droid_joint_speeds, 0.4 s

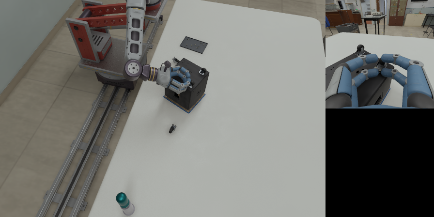R joints 76 68 49 74 85 -26, 718 -665 196, 91 29 -28, 30 -95 0, 6, tips 18 -11 131, 18 11 131, -18 11 131, -18 -11 131. Torso joints 355. Base. Camera 799 -1332 1001, -16 52 -84, 96 29 0

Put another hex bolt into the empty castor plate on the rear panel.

[-0.01, -0.07, 0.04, -0.03, 0.02, -0.02, 0.95, 0.000, 0.000, 0.000, 0.000, 0.000, 0.000, 0.000, 0.000, 0.000, 0.000, 0.000, 0.000, 0.000, 0.000, 0.000, 0.000]
